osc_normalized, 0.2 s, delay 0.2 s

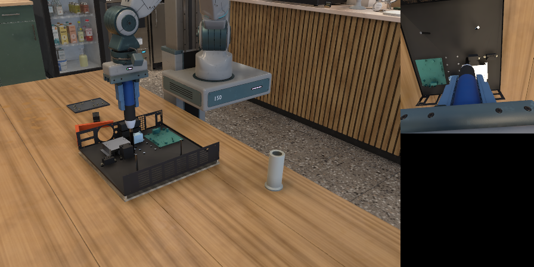R 265 -467 940, 0 0 -100, 2 -100 0, 33. Base. Camera 1146 -868 1304, -72 54 -43, 59 81 0

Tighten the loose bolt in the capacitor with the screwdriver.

[0.000, -0.024, 0.152, 0.000, 0.000, 0.000, 0.59, 0.000, 0.000, 0.000]
